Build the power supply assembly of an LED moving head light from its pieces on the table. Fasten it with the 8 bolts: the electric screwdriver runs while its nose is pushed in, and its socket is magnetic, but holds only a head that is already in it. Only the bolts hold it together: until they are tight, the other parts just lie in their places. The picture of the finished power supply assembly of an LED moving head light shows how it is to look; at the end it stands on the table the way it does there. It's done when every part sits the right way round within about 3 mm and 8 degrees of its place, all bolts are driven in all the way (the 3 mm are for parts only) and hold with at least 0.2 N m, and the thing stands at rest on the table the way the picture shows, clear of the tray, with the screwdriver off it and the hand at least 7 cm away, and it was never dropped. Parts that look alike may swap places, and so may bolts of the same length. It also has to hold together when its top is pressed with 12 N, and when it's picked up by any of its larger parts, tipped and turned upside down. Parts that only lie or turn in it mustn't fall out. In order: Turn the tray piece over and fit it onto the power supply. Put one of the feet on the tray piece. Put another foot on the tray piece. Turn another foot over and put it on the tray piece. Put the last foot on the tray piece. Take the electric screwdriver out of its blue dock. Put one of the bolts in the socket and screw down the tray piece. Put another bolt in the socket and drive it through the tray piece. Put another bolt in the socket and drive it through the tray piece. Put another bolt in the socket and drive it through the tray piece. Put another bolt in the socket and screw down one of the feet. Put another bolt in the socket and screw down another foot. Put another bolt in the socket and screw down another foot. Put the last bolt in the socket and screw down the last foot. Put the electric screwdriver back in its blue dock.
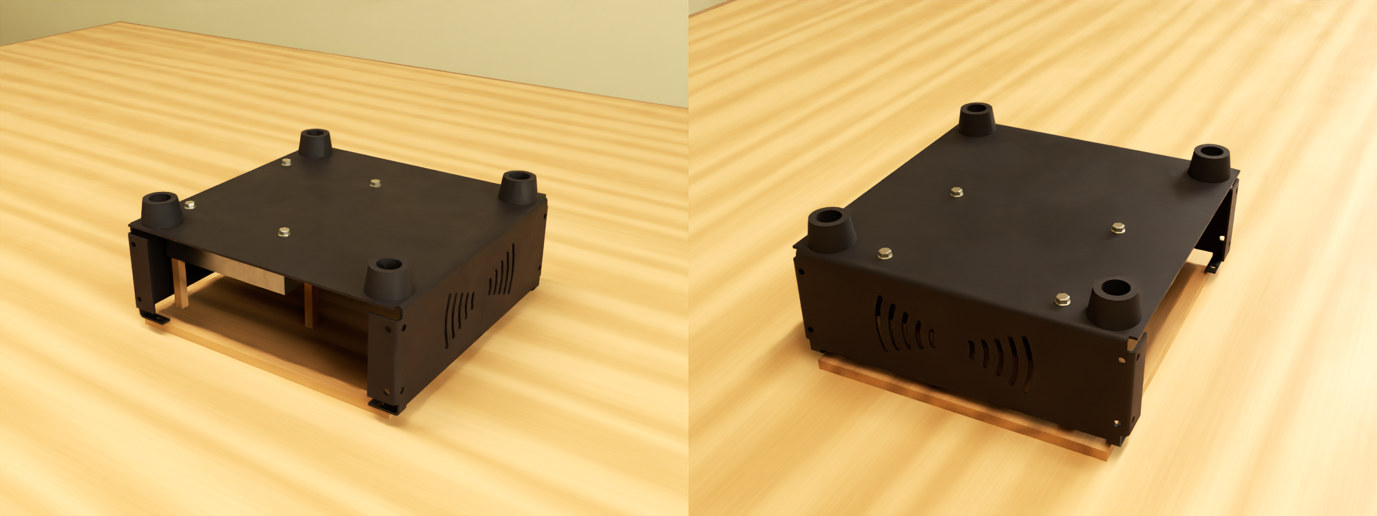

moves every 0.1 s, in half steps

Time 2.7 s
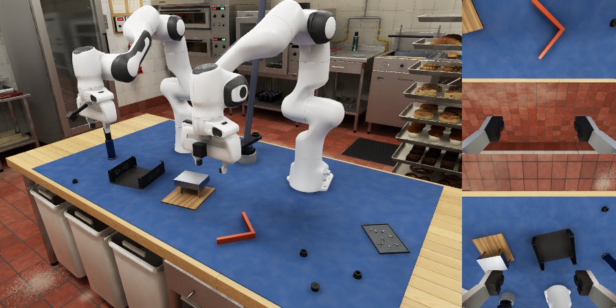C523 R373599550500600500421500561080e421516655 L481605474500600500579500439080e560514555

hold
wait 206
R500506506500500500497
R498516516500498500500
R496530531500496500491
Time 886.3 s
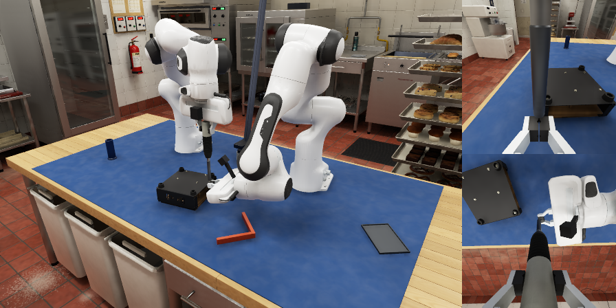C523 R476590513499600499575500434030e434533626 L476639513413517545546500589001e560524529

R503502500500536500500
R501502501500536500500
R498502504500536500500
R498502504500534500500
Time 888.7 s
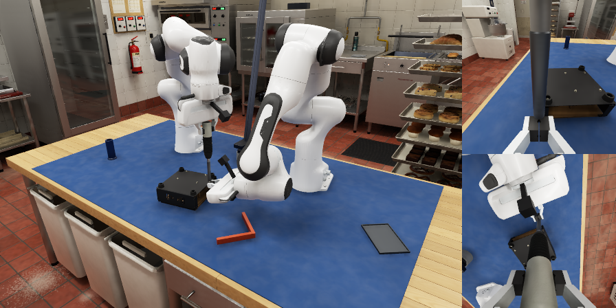C523 R477591513498600500425499434030e440532627 L476639513413517545546500589001e560524529

hold
hold
hold
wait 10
L500500500500500500514
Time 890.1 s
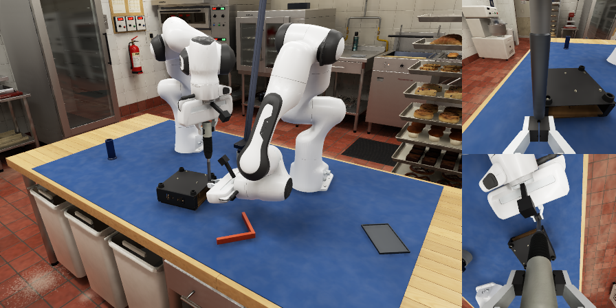C523 R477591513498600500425499434030e440532627 L476639513413517545546500589001e560524529

L500500500500500500512
hold
hold
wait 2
R500496500
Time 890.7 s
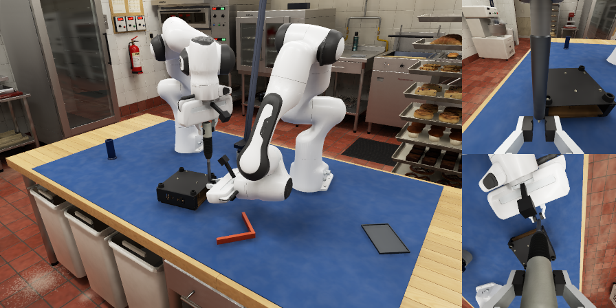C523 R477591513498600501425499433030e440532627 L476639513413517545546500589013e560524529

R499484501
R494474503 L501500499
R478476512 L513500493
R460490525 L526500486
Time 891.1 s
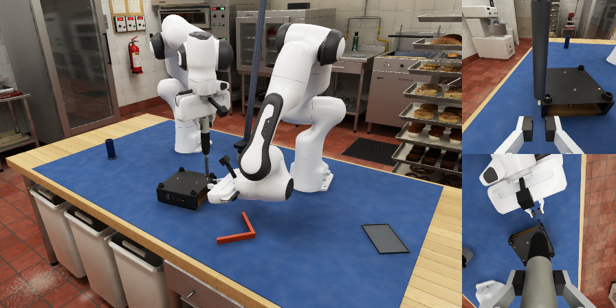C523 R474587515498600500425499433030e439530629 L478639512412517545546500589013e560524529

R438504537 L543498478
R425512544 L556496472
R420516549 L569492465
R421516550503500500500 L574488465
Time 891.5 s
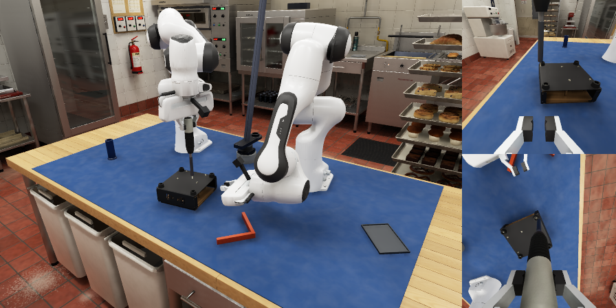C523 R458590524499600500426499433030e435522639 L490638506412517545546500589013e564523529

R421516550 L569484465
R421518548 L556486469
R421516548 L539490477
R422516549 L526494484
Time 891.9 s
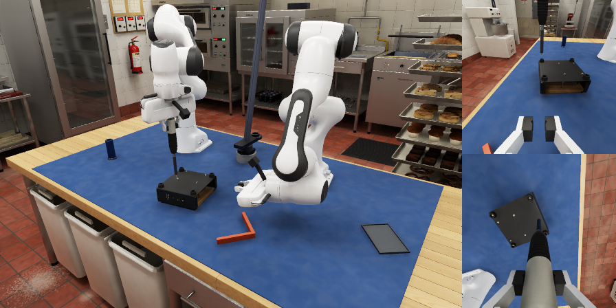C523 R441594534499600501426500433030e433517650 L501635500412517545546500589013e569522530

R421514548 L513498490
R423518543501500499500 L506500497
R438524534
R460530525
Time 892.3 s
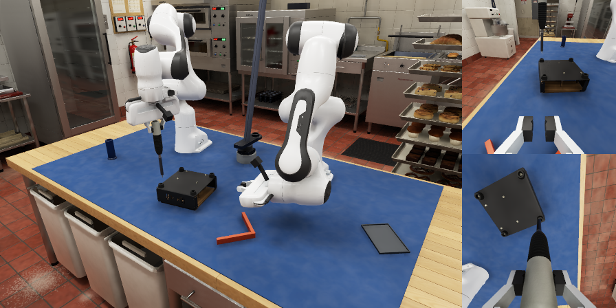C523 R427599542500600501426501433030e432514657 L502635499413517545546500589013e570522530

R480528514
R491524505
R499514501
hold
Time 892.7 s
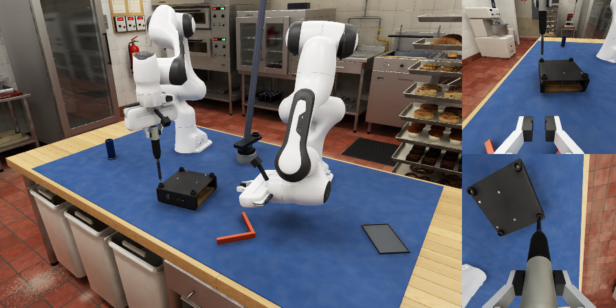C523 R425604544499600502426500433030e431514657 L502635499413517545546500589013e570522530

hold
hold
hold
hold
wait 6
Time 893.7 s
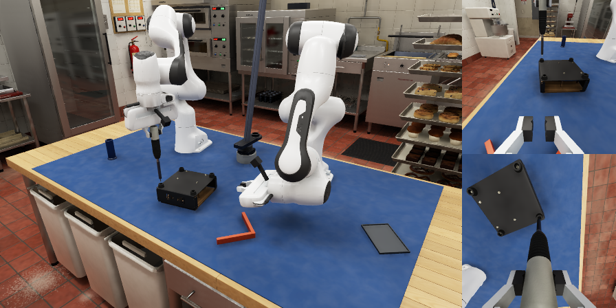C523 R425603544499600501426500433030e431514657 L502635499413517545546500589013e570522530

hold
hold
hold
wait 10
R500506500
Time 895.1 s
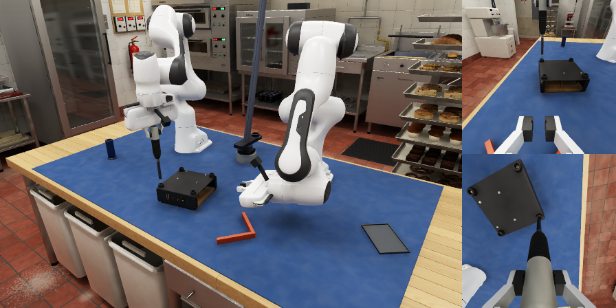C523 R425604544499600501426500433030e431514657 L502635499413517545546500589013e570522530

R500512497
R500520497
R500522497
R500520500
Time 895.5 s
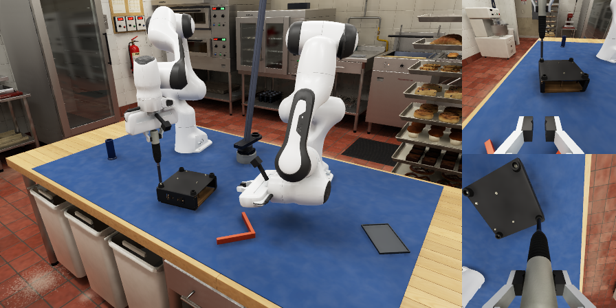C523 R425608543499600502426501433030e431515655 L502635499413517545546500589013e570522530

R500512500
R500506500
R500508500
R500506500
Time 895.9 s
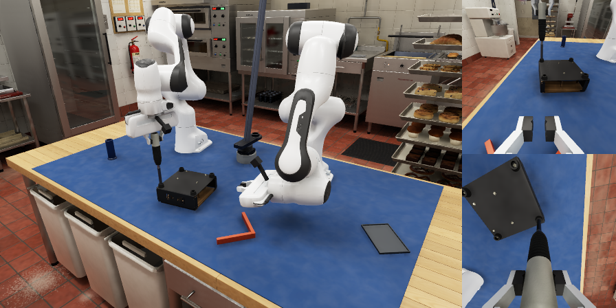C523 R425610543499600502426500433030e430515654 L502635499413517545546500589013e570522530

hold
R500502500
hold
R501502501
R501502504
R497500506
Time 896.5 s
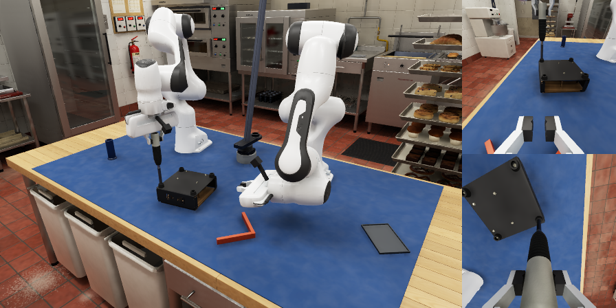C523 R425610543499600501426500433030e431515654 L502635499413517545546500589013e570522530

R494500503
R494500497
R499500493
R503500494
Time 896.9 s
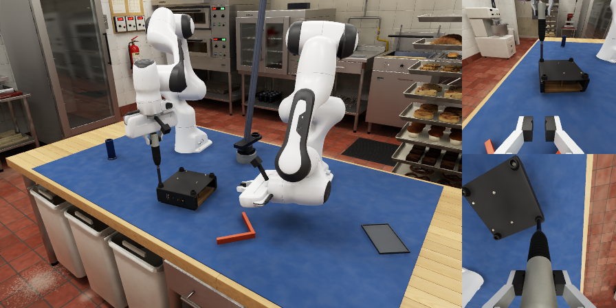C523 R425610543499600502426501433030e430515654 L502635499413517545546500589013e570522530

R506500500
R506500503
R501498504
R498500504
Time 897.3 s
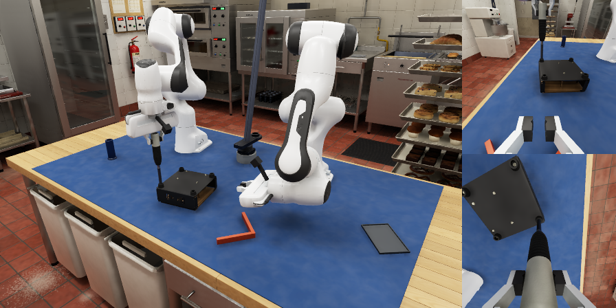C523 R425610543499600501426500433030e431515654 L502635499413517545546500589013e570522530

R496500501
hold
R499500499
R501500499
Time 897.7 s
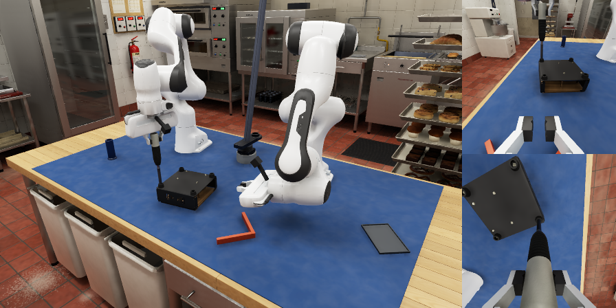C523 R425610543500600501426500433030e430515654 L502635499413517545546500589013e570522530

hold
hold
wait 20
R500502500
R500504503
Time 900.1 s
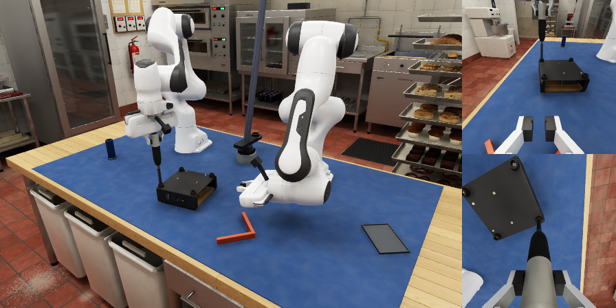C523 R425610543499600501426500433030e430515654 L502635499413517545546500589013e570522530

R500508503
R500510503
hold
R500508503
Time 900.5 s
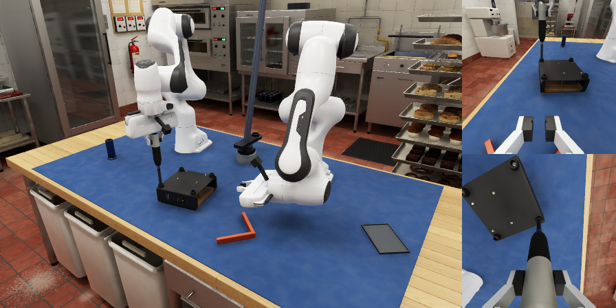C523 R425611543499600501426500433030e430515654 L502635499413517545546500589013e570522530

hold
hold
R500508503
hold
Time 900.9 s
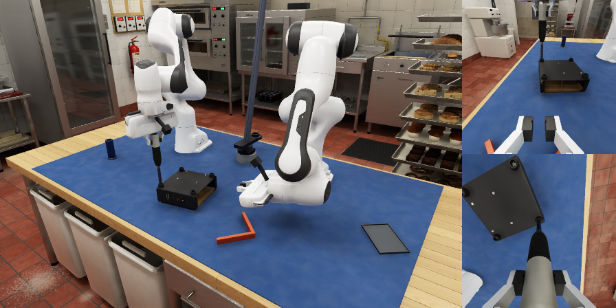C523 R425611544499600501426500433030e430515654 L502635499413517545546500589013e570522530

hold
hold
R500508503
R500510503
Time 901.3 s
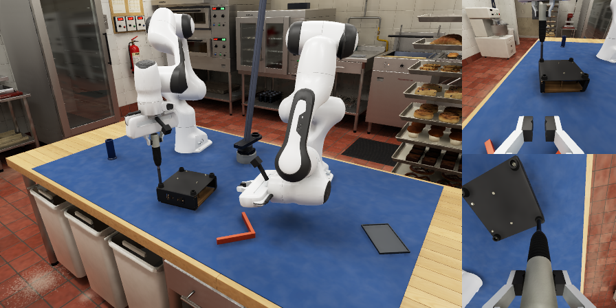C523 R425611544499600500426500433030e431515654 L502635499413517545546500589013e570522530

hold
hold
hold
R500510503
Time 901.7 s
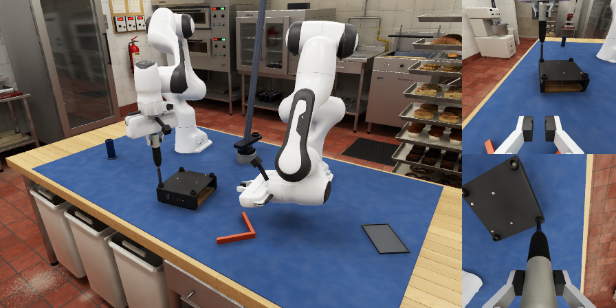C523 R425611544499600500426500433030e430515654 L502635499413517545546500589013e570522530

hold
hold
R500510503
hold
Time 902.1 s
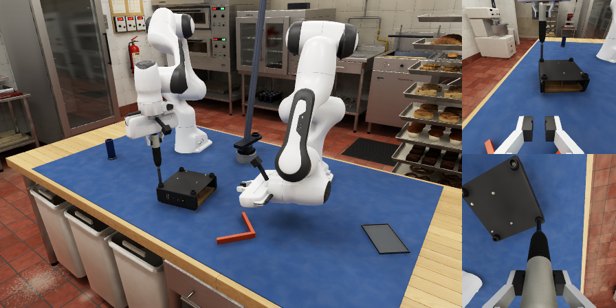C523 R425612544499600500426500433030e430515654 L502635499413517545546500589013e570522530

hold
hold
R500510503
hold
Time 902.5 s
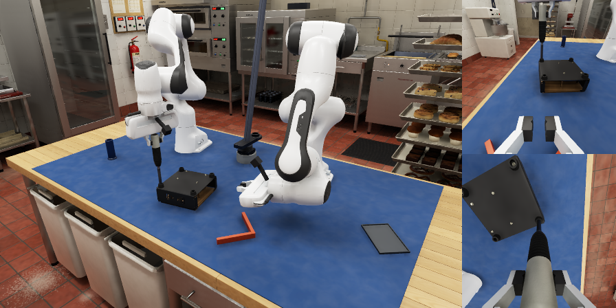C523 R425612544499600500426500433030e430515654 L502635499413517545546500589013e570522530

hold
R501510501
hold
R500510503
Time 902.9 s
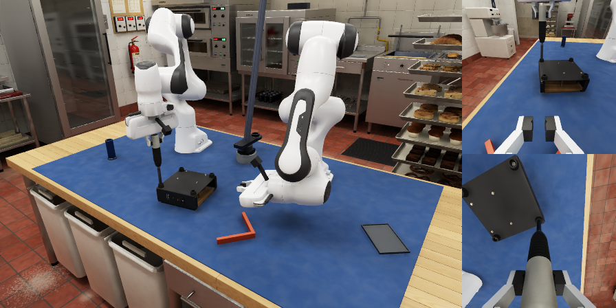C523 R425612544499600501426500433030e430515654 L502635499413517545546500589013e570522530

R500510503
hold
hold
R500510503
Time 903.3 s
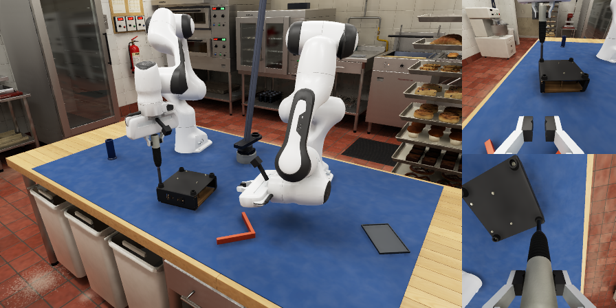C523 R425612544499600500426500433030e430515654 L502635499413517545546500589013e570522530

hold
hold
R500510503
hold
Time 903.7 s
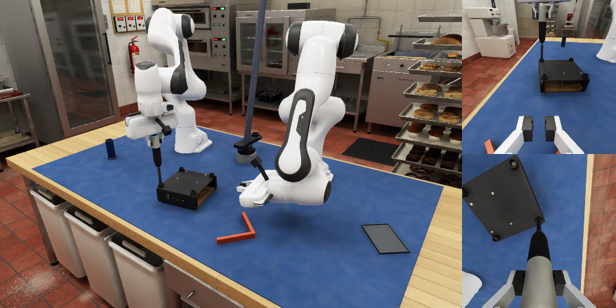C523 R425612544499600500426500433030e430515654 L502635499413517545546500589013e570522530

R500512503
hold
hold
hold
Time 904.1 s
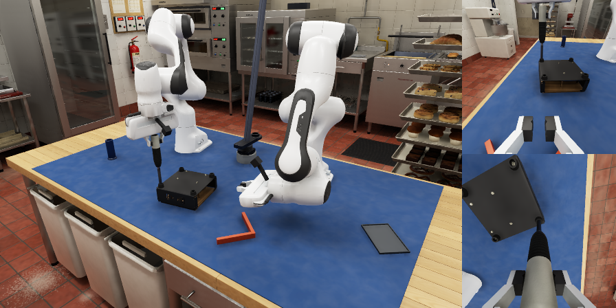C523 R425612544499600500426500433030e430515654 L502635499413517545546500589013e570522530

hold
hold
hold
R500512503
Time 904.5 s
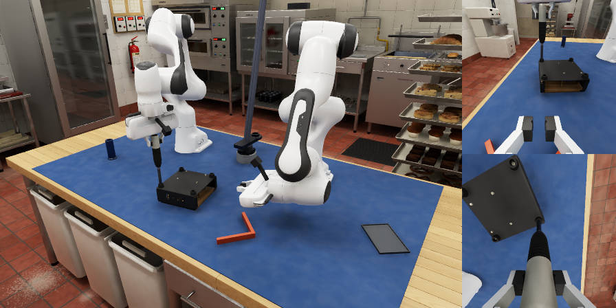C523 R425612544499600500426500433030e430515654 L502635499413517545546500589013e570522530

hold
hold
R500510503
hold
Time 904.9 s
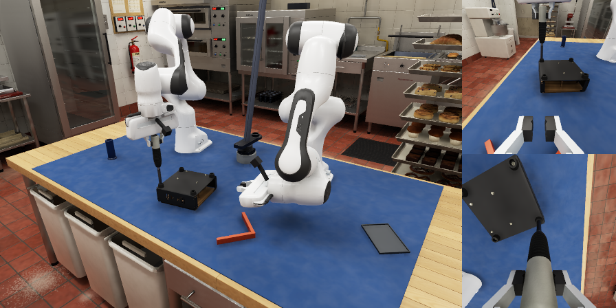C523 R425612544499600500426500433030e430515654 L502635499413517545546500589013e570522530

hold
R500512503
hold
hold
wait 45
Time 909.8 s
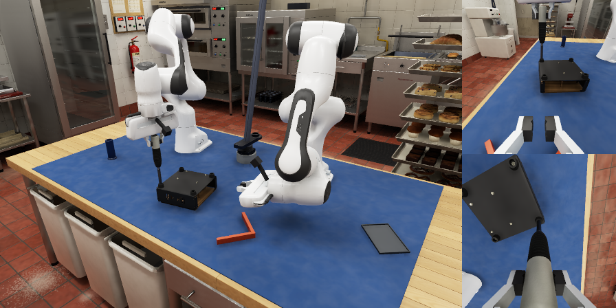C523 R425612544499600501426500433030e430515654 L502635499413517545546500589013e570522530

hold
hold
hold
hold
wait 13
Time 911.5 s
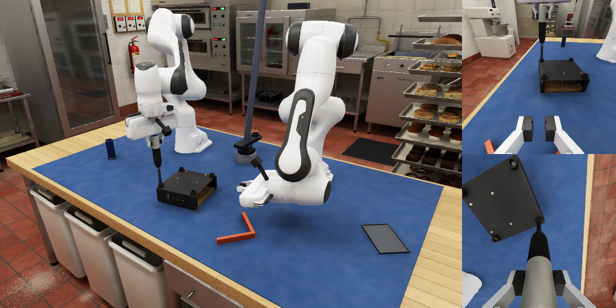C523 R425612544499600501426500433030e430515654 L502635499413517545546500589013e570522530

hold
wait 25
R500510503
R500498503
R500482503
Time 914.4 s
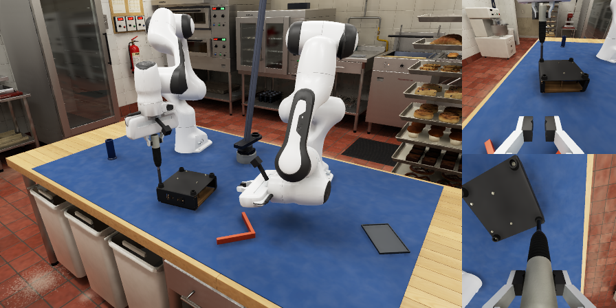C523 R425611544499600500426500433030e430515654 L502635499413517545546500589013e570522530

R500462503
R501442504
R490438518503508500500
R474452536500520500500
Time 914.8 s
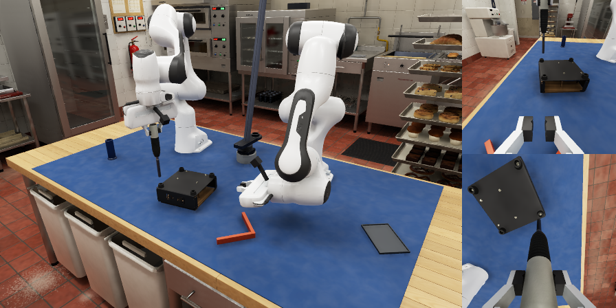C523 R424601546499600501423500436030e432514659 L502635499413517545546500589013e570522530

R455472557500530500500
R445488572500536500500
R437496579500540500500
R437496579500540500500
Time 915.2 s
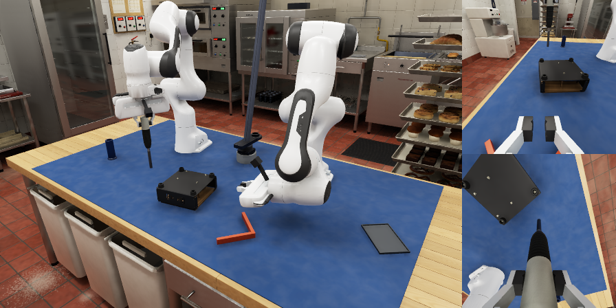C523 R412599561500600501409500459030e435511671 L502635499413517545546500589013e570522530

R437496579501540501500
R439496578500540500500
R439494578500540500500
R439494578501540499500
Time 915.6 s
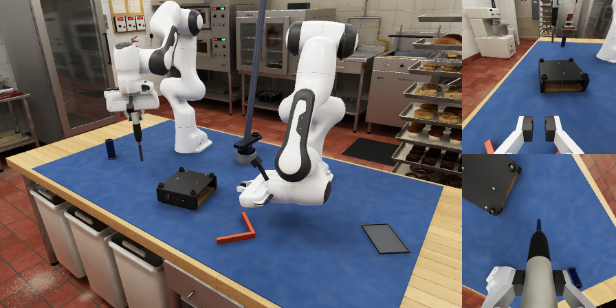C523 R399598578500600501401500488030e439510683 L502635499413517545546500589013e570522530

R440494576503540500500
R442496575501540501500
R442496575501540501500
R439496578500540500500
